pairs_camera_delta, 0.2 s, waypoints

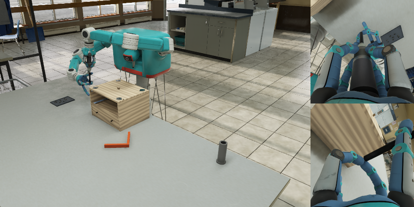R -450 -132 1842, 75 39 -54, -62 14 -77, 0, tips 0 -5 111, 80 0 120, 0 5 111, -75 0 122. L -437 -254 1769, -11 86 50, -51 38 -77, 22, tips 0 16 122, 17 0 122, 0 -20 122, -19 0 122. Base. Camera 1588, 0 -90 -43

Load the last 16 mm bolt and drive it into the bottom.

R: position x=+0 y=-1 z=-1 grip=+1 thumb thumb_x=+0 thumb_y=+2 thumb_z=-1 index index_x=+3 index_y=+0 index_z=-2 middle middle_x=+0 middle_y=-8 middle_z=-7 ring ring_x=+0 ring_y=+0 ring_z=+0 | L: position x=+0 y=+0 z=+0 grip=-15 thumb thumb_x=-1 thumb_y=-25 thumb_z=-17 index index_x=-35 index_y=+8 index_z=-27 middle middle_x=-3 middle_y=+29 middle_z=-19 ring ring_x=+37 ring_y=+8 ring_z=-29 | base forward=+0 left=+0 turn_left=+0.0
